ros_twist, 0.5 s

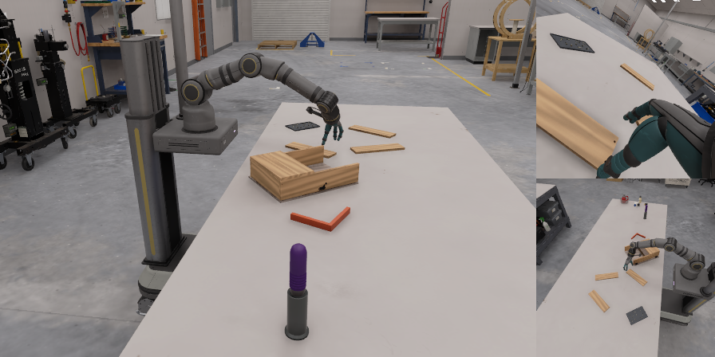R 598 39 69, -18 11 -98, 54 84 -1, 77, tips 13 -6 104, 17 81 107, 4 85 105. Base. Camera 652 -1613 607, -17 90 -40, 98 18 -1

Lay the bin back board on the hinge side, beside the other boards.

twist: {linear: {x: -0.015, y: 0.009, z: 0.001}, angular: {x: -0.09, y: -0.02, z: -0.68}}
gripper: {position: 0.057}
thumb: {thumb_x: 0.000, thumb_y: 0.029, thumb_z: 0.005}
index: {index_x: -0.001, index_y: -0.012, index_z: 0.005}
middle: {middle_x: 0.000, middle_y: -0.008, middle_z: 0.001}
cmd_vel: {linear: {x: 0.000, y: 0.000}, angular: {z: 0.000}}
